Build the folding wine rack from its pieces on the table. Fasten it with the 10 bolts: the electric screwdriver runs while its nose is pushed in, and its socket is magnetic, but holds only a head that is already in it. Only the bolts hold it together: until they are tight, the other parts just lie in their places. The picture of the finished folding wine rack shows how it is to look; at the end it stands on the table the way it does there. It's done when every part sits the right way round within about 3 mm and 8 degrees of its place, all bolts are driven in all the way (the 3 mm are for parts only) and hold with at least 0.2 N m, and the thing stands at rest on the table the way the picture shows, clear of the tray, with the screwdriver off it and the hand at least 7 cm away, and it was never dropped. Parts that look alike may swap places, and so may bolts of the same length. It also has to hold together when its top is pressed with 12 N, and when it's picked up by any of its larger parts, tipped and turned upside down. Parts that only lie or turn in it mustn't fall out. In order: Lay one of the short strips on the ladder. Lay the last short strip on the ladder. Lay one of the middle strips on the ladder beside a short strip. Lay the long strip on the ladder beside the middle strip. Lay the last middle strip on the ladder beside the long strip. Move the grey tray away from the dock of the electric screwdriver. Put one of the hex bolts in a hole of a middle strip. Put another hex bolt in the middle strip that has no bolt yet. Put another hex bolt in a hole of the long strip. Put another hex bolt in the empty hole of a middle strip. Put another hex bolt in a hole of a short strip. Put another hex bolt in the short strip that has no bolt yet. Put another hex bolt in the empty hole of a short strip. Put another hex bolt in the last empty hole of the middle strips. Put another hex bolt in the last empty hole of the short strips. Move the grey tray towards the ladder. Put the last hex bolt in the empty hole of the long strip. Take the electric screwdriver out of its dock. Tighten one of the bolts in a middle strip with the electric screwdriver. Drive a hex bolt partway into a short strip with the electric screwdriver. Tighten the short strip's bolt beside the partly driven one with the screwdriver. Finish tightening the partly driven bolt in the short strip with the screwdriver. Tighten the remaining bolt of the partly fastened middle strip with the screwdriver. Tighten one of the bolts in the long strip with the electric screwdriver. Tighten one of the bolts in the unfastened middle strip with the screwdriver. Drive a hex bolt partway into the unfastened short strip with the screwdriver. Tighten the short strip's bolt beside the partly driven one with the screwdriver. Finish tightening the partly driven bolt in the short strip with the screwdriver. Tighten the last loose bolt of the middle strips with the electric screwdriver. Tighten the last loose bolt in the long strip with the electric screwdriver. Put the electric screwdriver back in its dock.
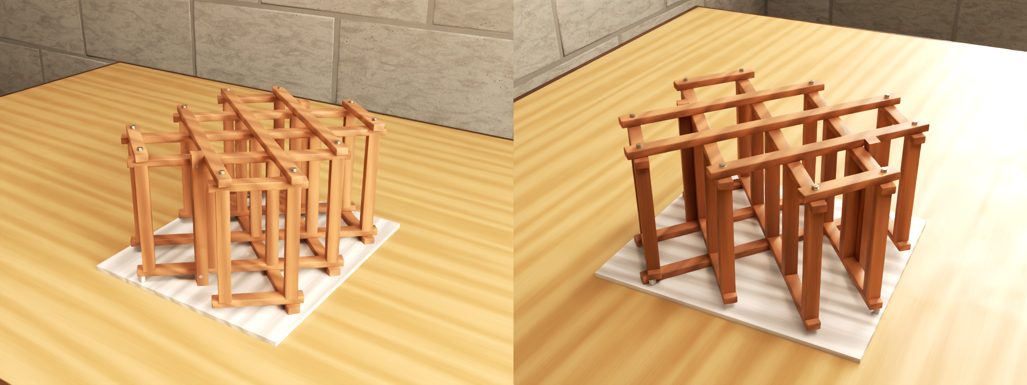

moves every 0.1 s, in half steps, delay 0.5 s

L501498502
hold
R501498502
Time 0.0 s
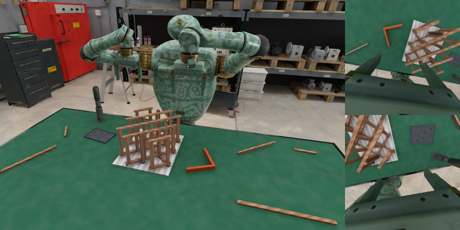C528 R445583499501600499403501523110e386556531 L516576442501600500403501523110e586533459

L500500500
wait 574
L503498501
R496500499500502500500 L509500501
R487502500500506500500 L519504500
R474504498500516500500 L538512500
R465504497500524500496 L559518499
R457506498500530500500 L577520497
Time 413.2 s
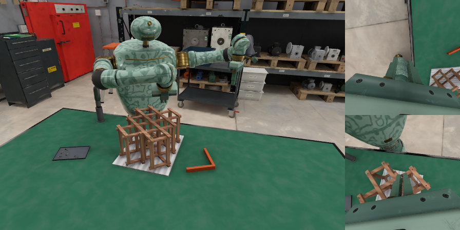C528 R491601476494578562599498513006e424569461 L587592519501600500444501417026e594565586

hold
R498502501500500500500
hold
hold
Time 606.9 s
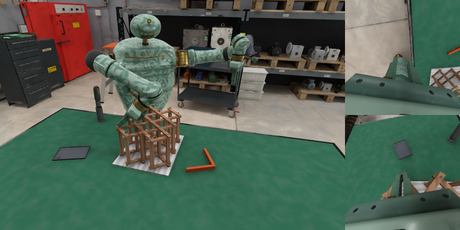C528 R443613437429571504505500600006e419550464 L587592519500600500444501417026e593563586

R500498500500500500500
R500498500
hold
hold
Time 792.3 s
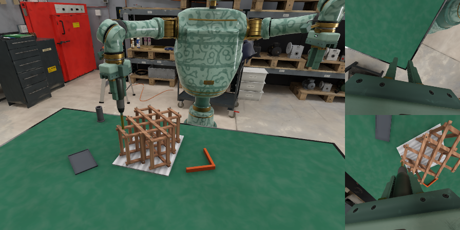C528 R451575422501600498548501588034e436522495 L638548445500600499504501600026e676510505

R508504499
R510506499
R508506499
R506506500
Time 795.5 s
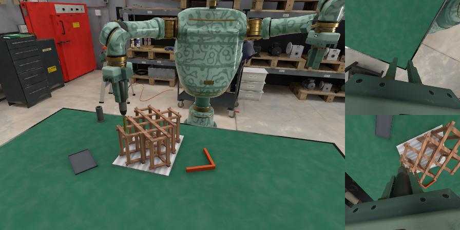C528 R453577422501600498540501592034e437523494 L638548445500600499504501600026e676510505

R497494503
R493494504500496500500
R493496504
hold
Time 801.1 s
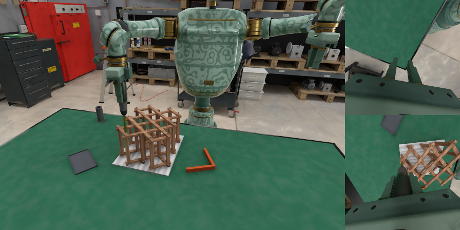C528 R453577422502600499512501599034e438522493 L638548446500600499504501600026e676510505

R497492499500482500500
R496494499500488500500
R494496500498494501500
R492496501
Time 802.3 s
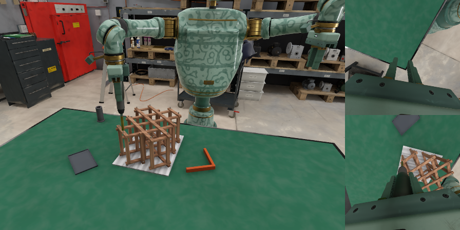C528 R451575421502600499480501598034e438520493 L638548445500600499504501600026e676510505

hold
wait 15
R501498502
R503498503
R506498504
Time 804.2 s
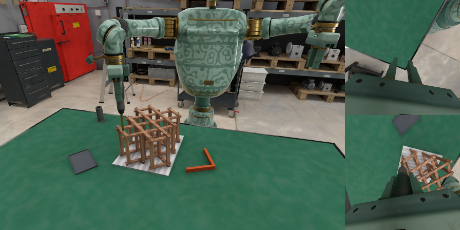C528 R451575421502600499480501598034e438520493 L638548445500600499504501600026e676510505

R508498504
R507498502
R507498502
R505500503
hold
R501500502
hold
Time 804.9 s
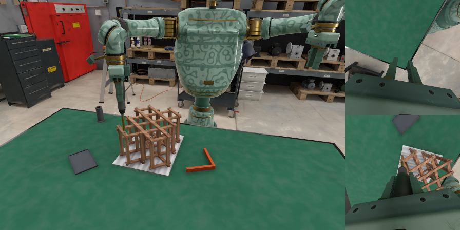C528 R452576422502600499480501598034e438520493 L638548445500600499504501600026e676510505

R503498501
R503498501
hold
hold
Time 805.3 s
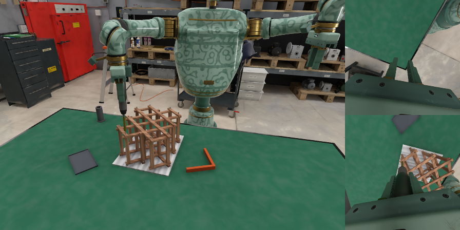C528 R453576422502600499480501598034e438521493 L638548445500600499504501600026e676510505

R499496503
R498496501
hold
R502496499
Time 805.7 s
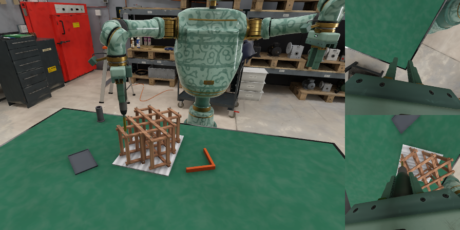C528 R453577422502600499480501598034e438521493 L638548445500600499504501600026e676510505

R503498501
hold
R500498500
R500498500
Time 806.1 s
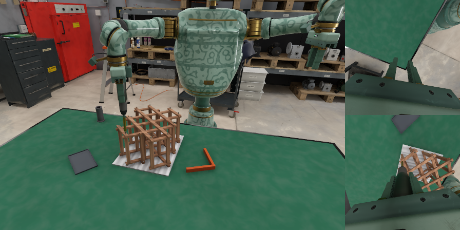C528 R453577422502600499480501598034e438521493 L638548445500600499504501600026e676510505

hold
hold
R501496502499498498500
hold
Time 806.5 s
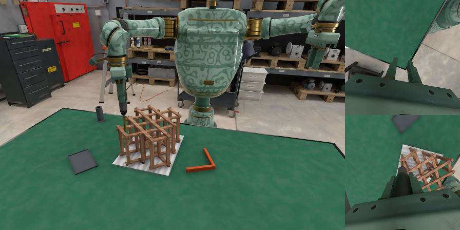C528 R453577422502600499480501598034e438521493 L638548445500600499504501600026e676510505

hold
hold
hold
R501498502
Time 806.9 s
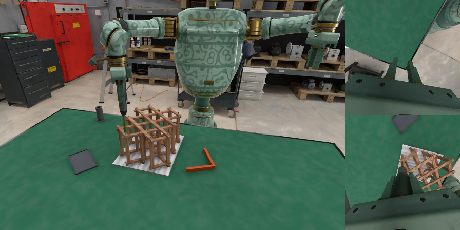C528 R453577422502600499480501598034e438521493 L638548445500600499504501600026e676510505

R501502502
R501504502
R502502499
R502500499
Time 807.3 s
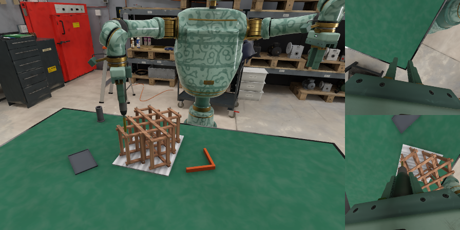C528 R453577422502600499480501598034e438521493 L638548445500600499504501600026e676510505

hold
hold
hold
hold
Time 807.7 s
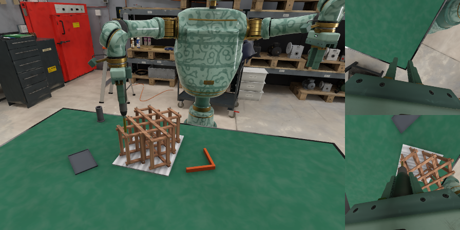C528 R453578422502600499480501598034e438521493 L638548446500600499504501600026e676510505

hold
hold
hold
R501500502
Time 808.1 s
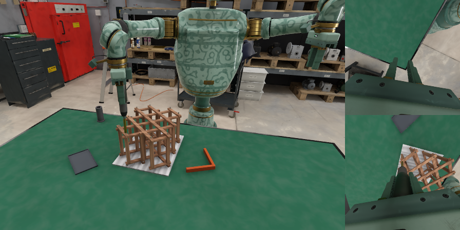C528 R453578422502600499480501598034e438522493 L638548445500600499504501600026e676510505

hold
R503498501
R503498503
R501498504
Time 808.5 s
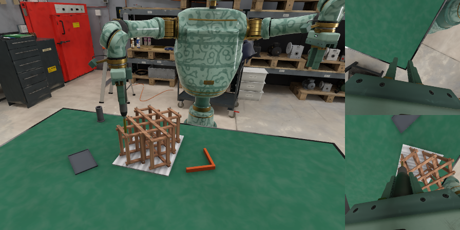C528 R453578422502600499480501598034e438522493 L638548446500600499504501600026e676510505

R499498504
R497498503
R496498501
R497500499
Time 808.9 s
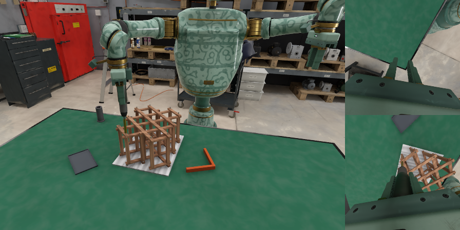C528 R453579422502600499480501598034e438522493 L638548446500600499504501600026e676510505

hold
R503500501
R503500501
R503502501
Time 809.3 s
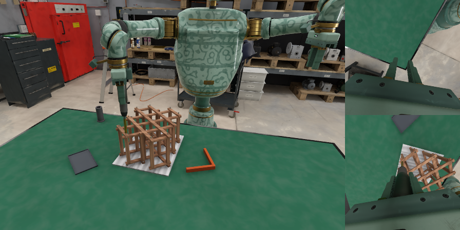C528 R453579422503600499480502598034e437522494 L638548446500600499504501600026e676510505

R501506502
R500508500
R500510500
R501510502
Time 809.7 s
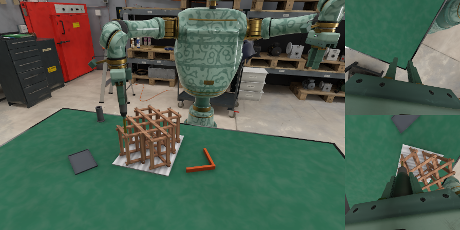C528 R453579422502600499480501598034e438522493 L639548446500600499504501600026e676510505

hold
R498508501
hold
hold
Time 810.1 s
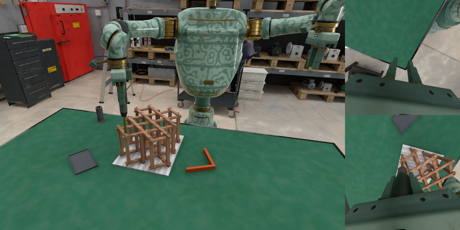C528 R453579422502600499480501598034e438522493 L639548446500600499504501600026e676510505

hold
hold
hold
hold
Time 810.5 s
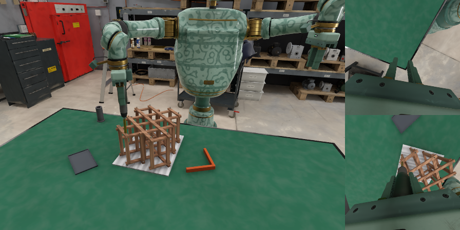C528 R453580422502600499480502598034e437522493 L639548446500600499504501600026e676510505

hold
hold
R500506500
R500508500
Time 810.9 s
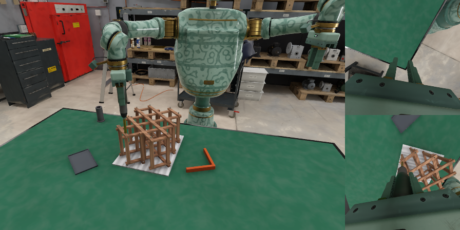C528 R453580422502600499480502598034e438522493 L639548446500600499504501600026e676510505

hold
hold
hold
hold
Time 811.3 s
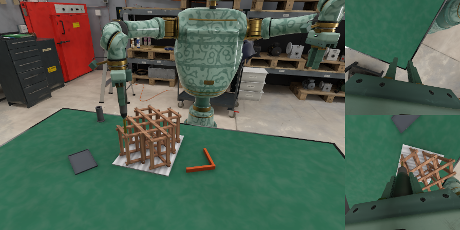C528 R453580422502600499480502598034e438522493 L639548446500600499504501600026e676510505

hold
R502508499
hold
hold
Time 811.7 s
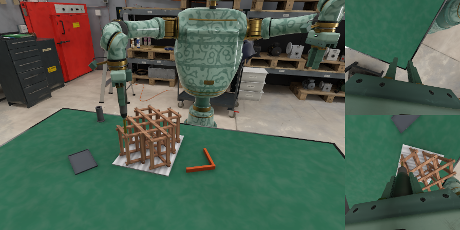C528 R453580422502600499480501598034e438523493 L639548446500600499504501600026e676510505

hold
R500508500
hold
hold
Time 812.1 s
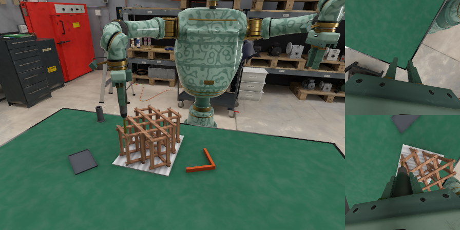C528 R453580422502600499480501598034e438523493 L639548446500600499504501600026e676510505

hold
R500508500
hold
hold
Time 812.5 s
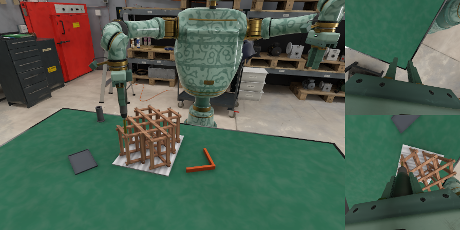C528 R453580422502600499480501598034e438523493 L639548446500600499504501600026e676510505

hold
hold
hold
R501508502
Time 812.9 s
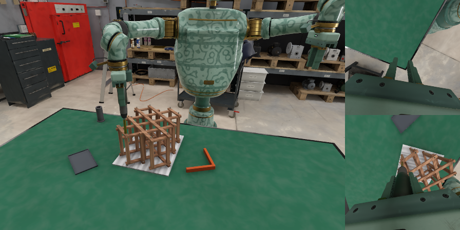C528 R453580422502600499480501598034e438523493 L639548446500600499504501600026e676510505

hold
hold
hold
hold
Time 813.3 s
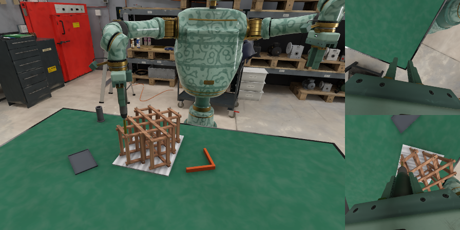C528 R453580422502600499480501598034e438523493 L639548446500600499504501600026e676510505

hold
R500508500
hold
hold
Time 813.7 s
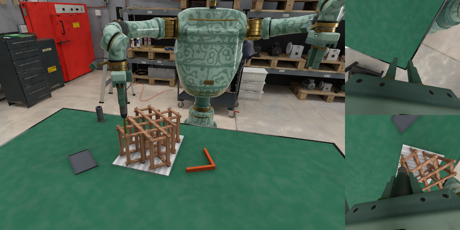C528 R453581422502600499480501598034e438523493 L639548446500600499504501600026e676510505

hold
hold
hold
hold
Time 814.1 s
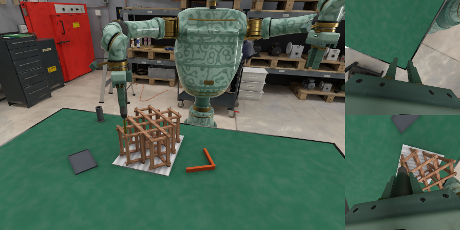C528 R453581422502600499480501598034e438523493 L639548446500600499504501600026e676510505

R500508500
hold
hold
R501508502
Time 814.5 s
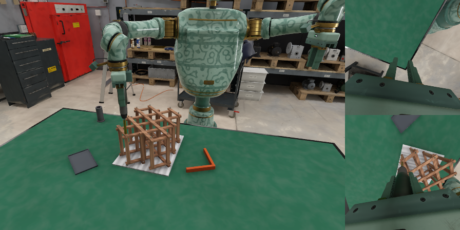C528 R453581422502600499480501598034e438523493 L639548446500600499504501600026e676510505

hold
hold
hold
R501508502
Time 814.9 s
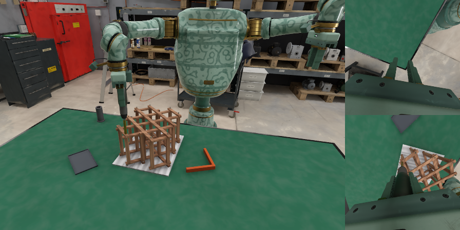C528 R453581422502600499480501598034e438523493 L639548446500600499504501600026e676510505

hold
hold
hold
hold
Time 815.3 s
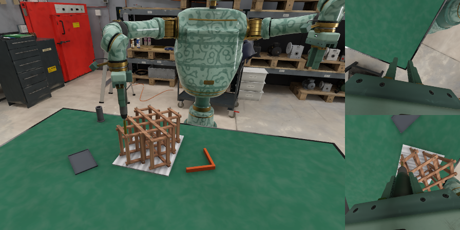C528 R453581422502600499480502598034e438523493 L639548446500600499504501600026e676510505

hold
hold
R498506501
R498504501
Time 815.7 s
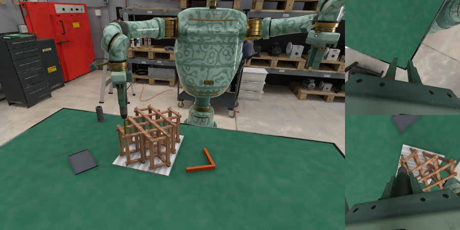C528 R453581422502600499479502598034e437523493 L639548446500600499504501600026e676510505

R498500501500498500500
R498498501500492500500
R498496501500492500500
R497496499
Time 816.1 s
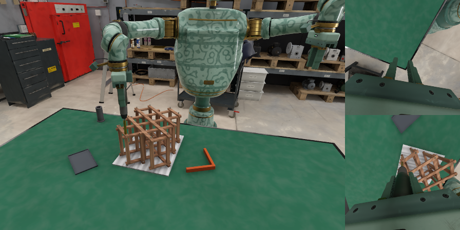C528 R453581422502600499479502598034e437523493 L639548446500600499504501600026e676510505

R498494501
R498490501500500500500
R500488500
hold
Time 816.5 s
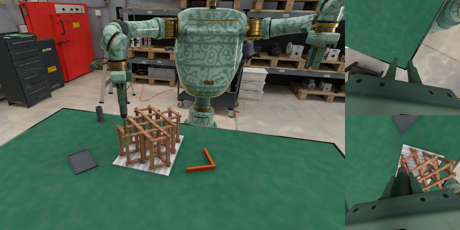C528 R453580422502600499477502597034e437523493 L639548446500600499504501600026e676510505

R501494502
hold
hold
hold
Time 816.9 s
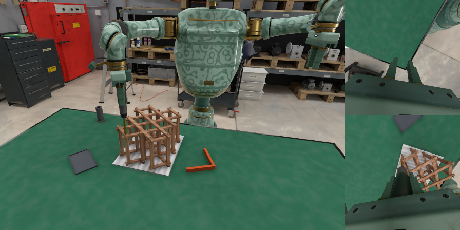C528 R453580422503600499475501597034e437522493 L638548445500600499504501600026e676510505

hold
hold
hold
hold
hold
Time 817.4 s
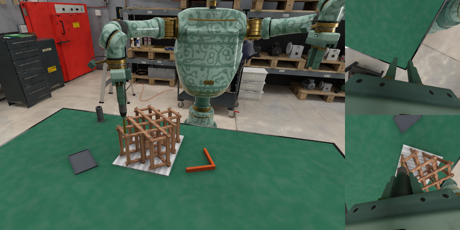C528 R453579422502600499475501597034e438522493 L638548445500600499504501600026e676510505

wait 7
R501496502
R501488502
R497480503
R487474517
R472474535
R460482549e462502544
R457490555 Le500500500
R461500547
R470506536
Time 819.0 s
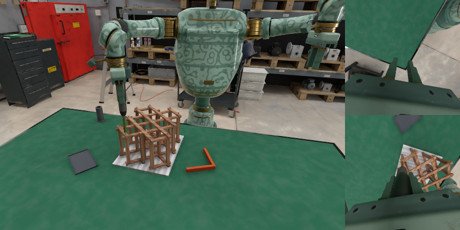C528 R452577422502600499475501597034e437521493 L638548445500600499504501600026e676510505

R485502518
R495504510
hold
hold
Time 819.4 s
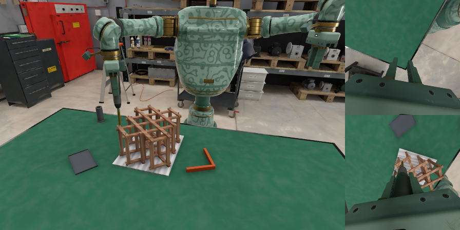C528 R445573431502600499475502597034e430521503 L638548445500600499504501600026e676509505

R501498502
hold
hold
hold
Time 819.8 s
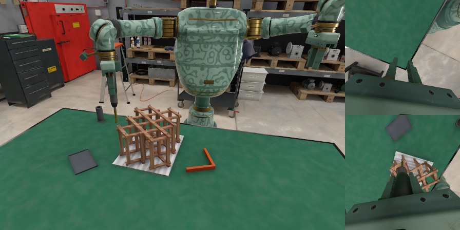C528 R441575436502600499475501597034e426522507 L638548446500600499504501600026e676510505

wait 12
R503500503
R506502504
R506504506
R506504506
R506506504
R505506503
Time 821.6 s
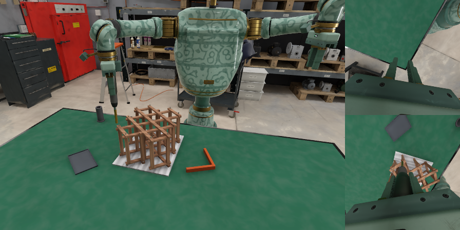C528 R441576436502600499475501597034e426522508 L638548445500600499504501600026e676510505

R503504501
R501502502
R501502502
R501504504
